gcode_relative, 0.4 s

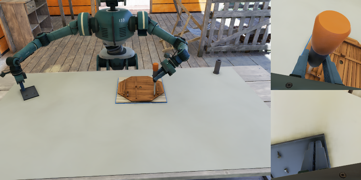R 376 -636 15, 0 0 -100, -85 -52 0, 2. L 520 257 157, 13 -79 -60, -99 -17 0, 29. Base. Camera 1610 95 793, -83 3 -55, 5 100 -1

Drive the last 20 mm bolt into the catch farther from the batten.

T1 G91 G1 X0.0 Y0.0 Z0.0 A0.0 B0.0 C0.0 S0.0
T2 G91 G1 X-0.1 Y-0.5 Z-1.8 A0.0 B0.0 C0.0 S0.1
